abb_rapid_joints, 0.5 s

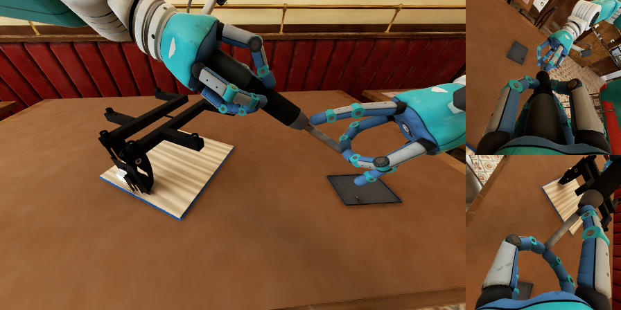R joints 62 64 -81 118 -79 32 -128, 372 -111 958, 0 71 -71, 100 0 0, 0, tips 0 -7 110, 76 0 122, 0 7 110, -76 0 122. L joints 62 57 -73 119 -72 23 -41, 374 27 1040, 1 -89 -45, -3 -45 89, 22, tips 0 17 122, 18 0 123, 0 -18 122, -18 0 123. Torso joints 518. Base. Head 12 42. Camera 158 17 1119, 73 16 -67, 21 -98 0
T_ROB_R: MoveAbsJ [62.2,63.5,-81.1,118.0,-79.1,32.2,-128.3], vmax, fine, tool0;
T_ROB_R: g_MoveTo 0.1;
T_ROB_R: Set_thumb [0.0,-6.5,110.1];
T_ROB_R: Set_index [75.7,0.0,122.1];
T_ROB_R: Set_middle [0.0,7.0,110.1];
T_ROB_R: Set_ring [-76.0,0.0,121.7];
T_ROB_L: MoveAbsJ [61.5,57.0,-73.3,119.4,-71.8,23.1,-40.6], vmax, fine, tool0;
T_ROB_L: g_MoveTo 22.0;
T_ROB_L: Set_thumb [0.0,17.0,122.4];
T_ROB_L: Set_index [17.6,0.0,122.9];
T_ROB_L: Set_middle [0.0,-18.4,121.9];
T_ROB_L: Set_ring [-17.7,0.0,122.9];
Set_torso [518.5];
Set_base [0.0,0.0,0.0];
Set_head [12.1,42.0];

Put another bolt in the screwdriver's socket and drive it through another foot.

T_ROB_R: MoveAbsJ [62.3,63.4,-81.1,118.1,-79.2,32.1,-128.1], vmax, fine, tool0;
T_ROB_R: g_MoveTo 20.3;
T_ROB_R: Set_thumb [0.0,-15.5,111.1];
T_ROB_R: Set_index [89.5,0.0,114.0];
T_ROB_R: Set_middle [0.0,18.3,111.8];
T_ROB_R: Set_ring [-92.6,0.0,111.4];
T_ROB_L: MoveAbsJ [61.5,56.8,-73.3,119.4,-71.9,22.9,-40.5], vmax, fine, tool0;
T_ROB_L: g_MoveTo 7.3;
T_ROB_L: Set_thumb [-1.0,-13.0,100.9];
T_ROB_L: Set_index [-24.4,-3.0,84.0];
T_ROB_L: Set_middle [-1.0,20.6,90.9];
T_ROB_L: Set_ring [23.3,-3.0,87.9];
Set_head [12.2,41.9];
